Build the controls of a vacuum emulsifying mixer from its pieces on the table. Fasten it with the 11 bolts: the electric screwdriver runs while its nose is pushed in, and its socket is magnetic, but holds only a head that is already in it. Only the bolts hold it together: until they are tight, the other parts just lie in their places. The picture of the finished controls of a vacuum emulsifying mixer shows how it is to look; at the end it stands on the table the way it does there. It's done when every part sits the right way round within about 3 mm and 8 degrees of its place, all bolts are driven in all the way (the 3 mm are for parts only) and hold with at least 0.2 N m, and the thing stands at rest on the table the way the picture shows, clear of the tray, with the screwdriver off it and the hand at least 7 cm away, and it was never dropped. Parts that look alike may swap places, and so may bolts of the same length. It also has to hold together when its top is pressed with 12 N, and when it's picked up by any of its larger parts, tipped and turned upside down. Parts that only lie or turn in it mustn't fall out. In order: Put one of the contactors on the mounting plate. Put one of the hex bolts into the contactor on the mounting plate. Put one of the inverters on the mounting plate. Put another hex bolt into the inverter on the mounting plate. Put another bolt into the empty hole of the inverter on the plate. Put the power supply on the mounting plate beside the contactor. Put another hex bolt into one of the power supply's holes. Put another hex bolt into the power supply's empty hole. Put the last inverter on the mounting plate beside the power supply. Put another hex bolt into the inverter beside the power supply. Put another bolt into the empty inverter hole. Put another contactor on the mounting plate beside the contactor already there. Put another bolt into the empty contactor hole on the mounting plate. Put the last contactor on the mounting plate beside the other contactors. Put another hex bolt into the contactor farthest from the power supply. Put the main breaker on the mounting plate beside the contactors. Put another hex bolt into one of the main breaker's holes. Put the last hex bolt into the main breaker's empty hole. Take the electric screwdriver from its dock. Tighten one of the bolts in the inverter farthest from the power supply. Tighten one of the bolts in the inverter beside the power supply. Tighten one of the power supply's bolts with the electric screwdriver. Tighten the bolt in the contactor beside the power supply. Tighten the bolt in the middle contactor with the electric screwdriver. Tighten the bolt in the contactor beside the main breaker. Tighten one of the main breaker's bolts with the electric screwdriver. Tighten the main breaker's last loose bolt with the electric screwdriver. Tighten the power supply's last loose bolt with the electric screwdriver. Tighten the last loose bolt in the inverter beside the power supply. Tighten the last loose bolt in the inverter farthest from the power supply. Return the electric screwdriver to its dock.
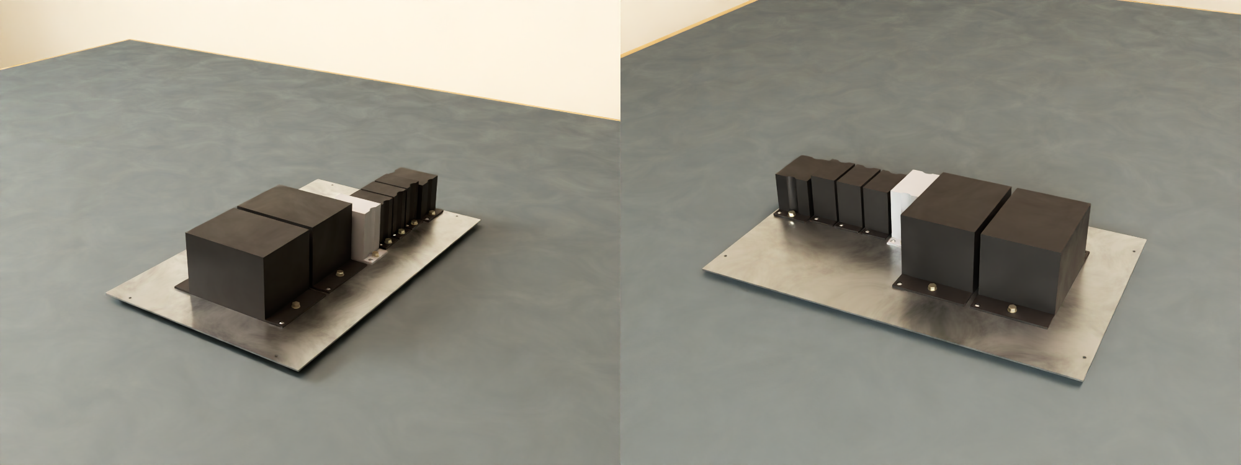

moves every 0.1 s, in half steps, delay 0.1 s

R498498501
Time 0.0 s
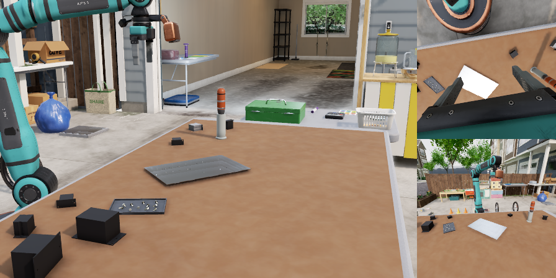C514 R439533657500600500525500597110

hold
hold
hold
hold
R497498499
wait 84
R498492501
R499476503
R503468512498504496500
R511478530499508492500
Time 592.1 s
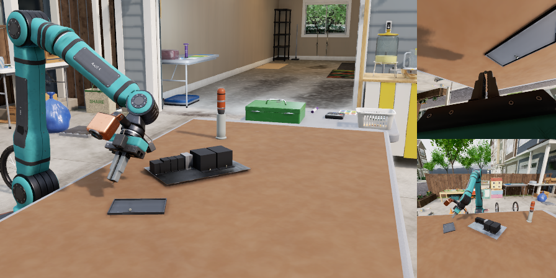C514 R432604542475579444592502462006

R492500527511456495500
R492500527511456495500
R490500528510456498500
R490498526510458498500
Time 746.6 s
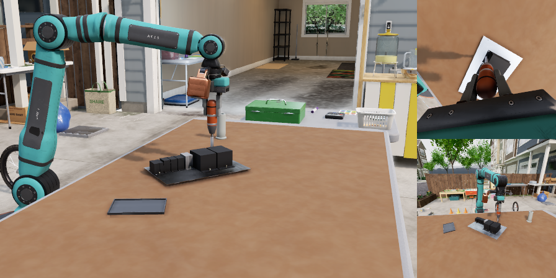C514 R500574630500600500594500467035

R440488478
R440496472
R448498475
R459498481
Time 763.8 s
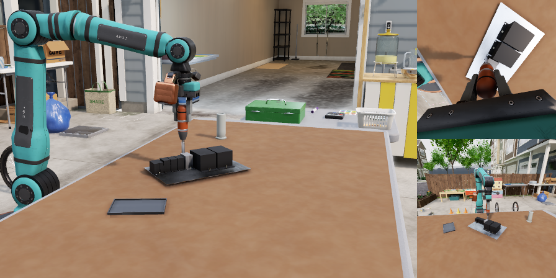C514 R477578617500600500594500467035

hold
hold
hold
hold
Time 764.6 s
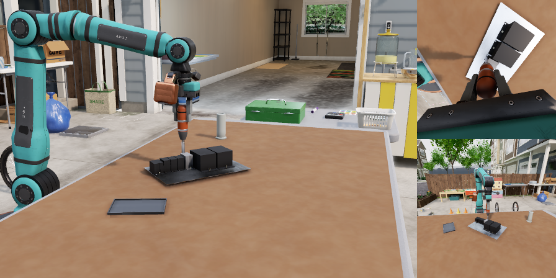C514 R477578617500600500594500467035

hold
hold
hold
hold
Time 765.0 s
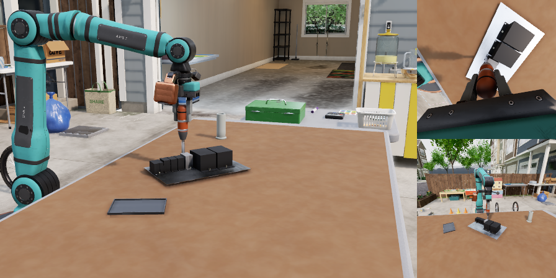C514 R477578617500600500594500467035

hold
hold
hold
hold
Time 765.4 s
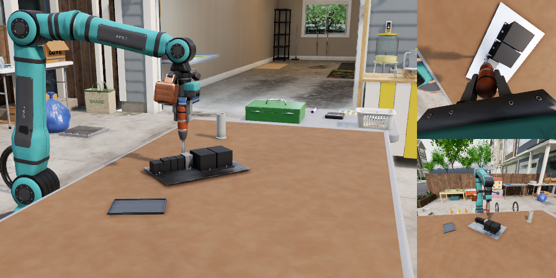C514 R477578617500600500594500467035

hold
hold
hold
hold
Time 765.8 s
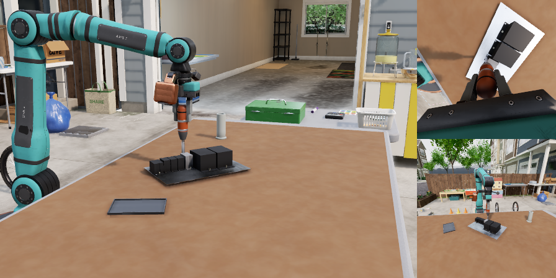C514 R477578617500600500594500467035

R498500501
R498490501
R495480504
R488472507
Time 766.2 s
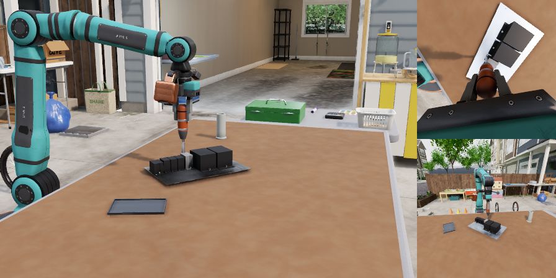C514 R477577617500600500594500467035

R478466505
R467474495
R463488486
R465496485
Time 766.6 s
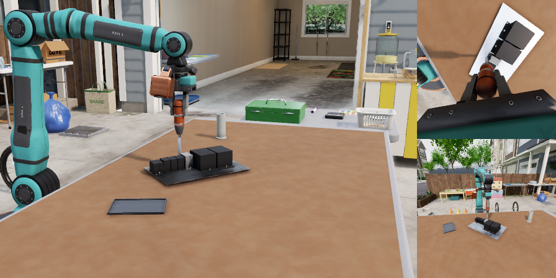C514 R472573616500600500594500467035

R474496490
hold
R495496498
R497496499
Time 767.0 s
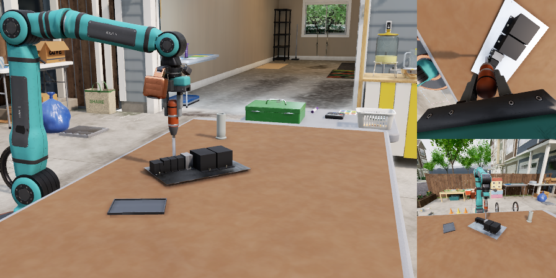C514 R469573615500600500594500467035

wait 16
R502498495
R510500487
R511504484
R508508488
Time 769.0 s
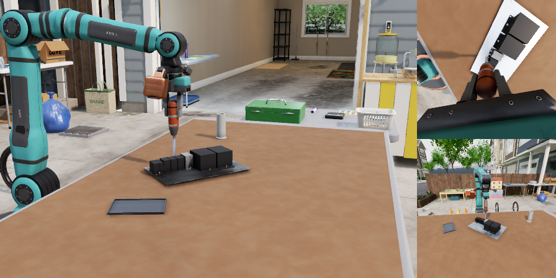C514 R470574614500600500594500467035

R502508495
R497506499
hold
R498500501
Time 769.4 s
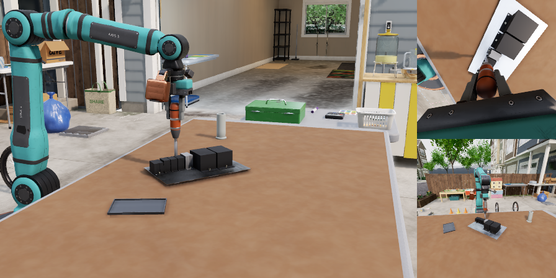C514 R471576612500600500594500467035

hold
R499502498500500500500
hold
R497504499
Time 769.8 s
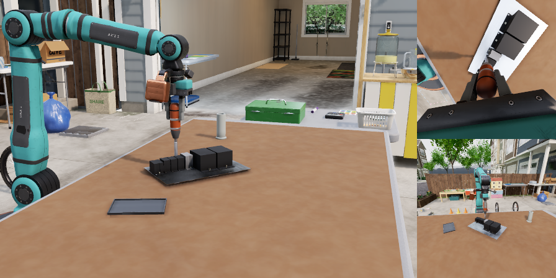C514 R471576612500600500594500467035

R498504501
R498504501
R497504499
hold
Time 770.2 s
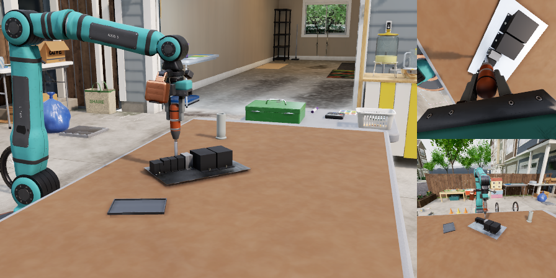C514 R471576612501600500594499467035

hold
R500502500
hold
hold
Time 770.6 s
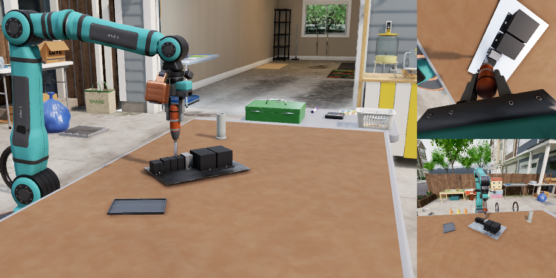C514 R471577612500600500594500467035

R498502501
hold
R498504501
hold
hold
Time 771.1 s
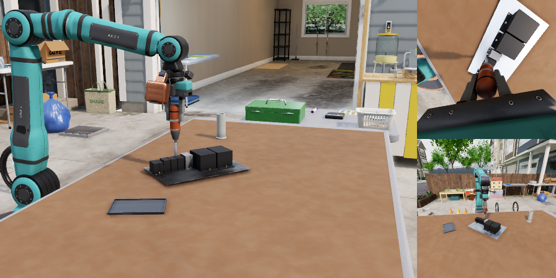C514 R471577612500600500594500467035

R500506500
hold
hold
hold
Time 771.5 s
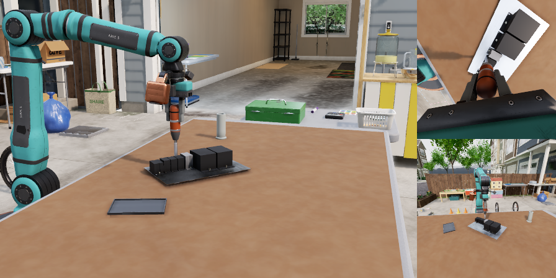C514 R471577612500600500594500467035

R498504501
hold
hold
hold
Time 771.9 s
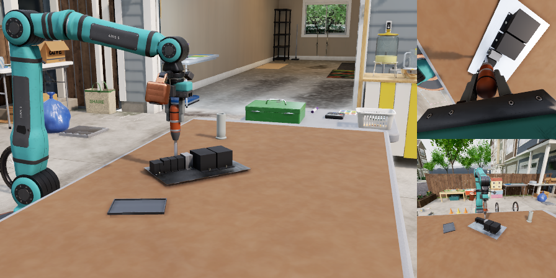C514 R471577612500600500594500467035

hold
R498504501
R498506501
hold
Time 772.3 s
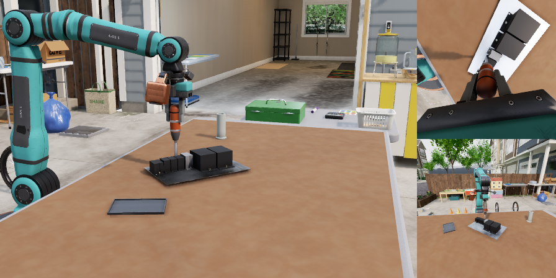C514 R471578612500600500594500467035

hold
R500504500
hold
hold
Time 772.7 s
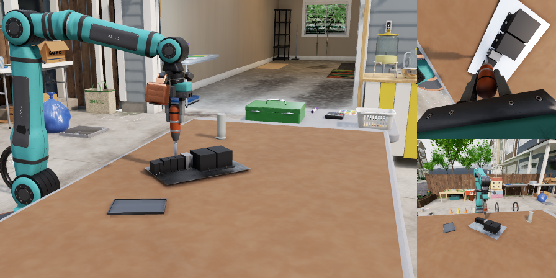C514 R471578612500600500594500467035

R498504501
hold
hold
R498504501
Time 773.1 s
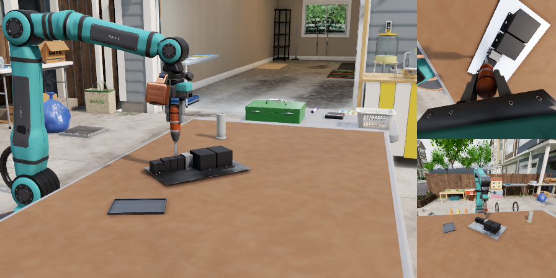C514 R471578612500600500594500467035

hold
hold
R498504501
R498504501500500500490
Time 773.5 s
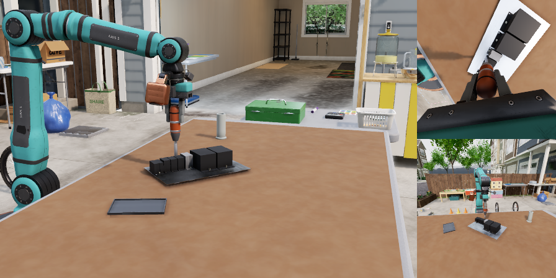C514 R471578612500600500595500467035

R498504501500502500490
R498504501500502500490
hold
hold
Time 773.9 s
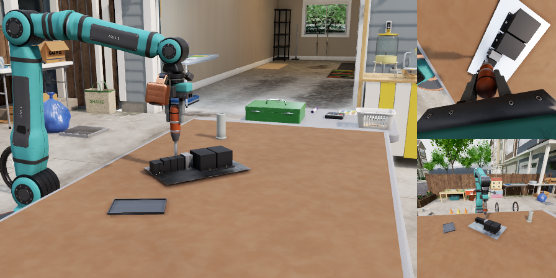C514 R471578612500600500594500467035

hold
hold
hold
hold
hold
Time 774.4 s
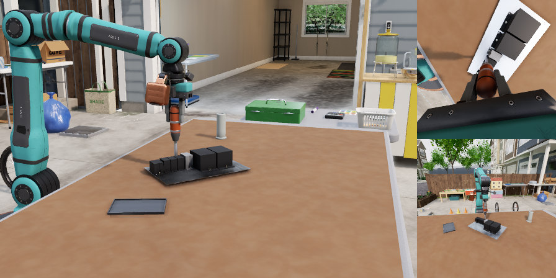C514 R471578612500600500594500467035

hold
hold
hold
R498500501
R498492501
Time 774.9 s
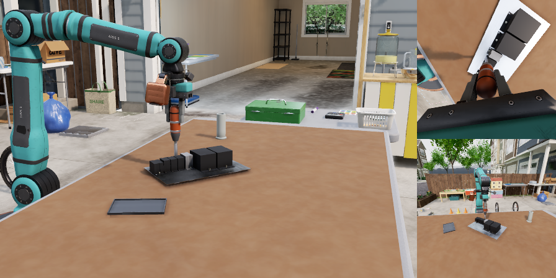C514 R471578612500600500594500467035

R496482502
R492472508
R482466510
R470472507
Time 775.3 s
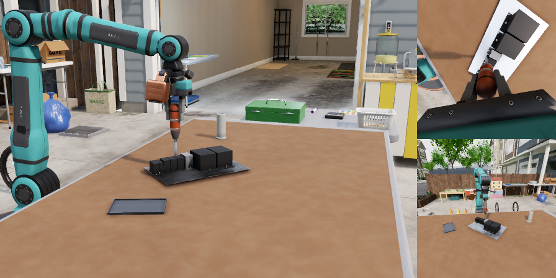C514 R469574613500600500594500467035

R464486498
R466494493
R473496492
hold
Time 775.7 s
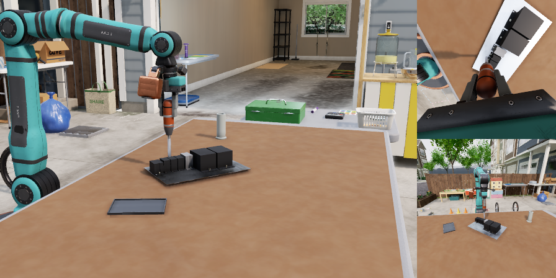C514 R464573612500600500594500467035

hold
R497496499
hold
hold
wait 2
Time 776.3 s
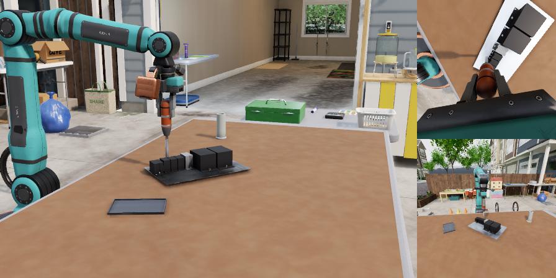C514 R463573612500600500594500467035

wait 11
R506498493
R511502486
R512506482
R507508486
R501506493
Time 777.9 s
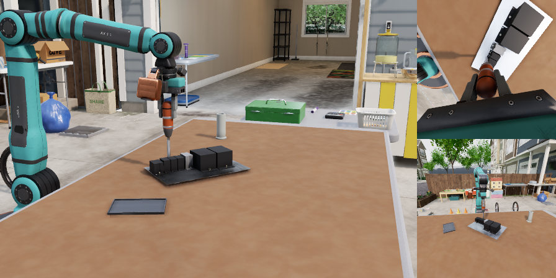C514 R465575609500600500594500467035

R499504498499500498500
R498502501
R498500501
R498500501
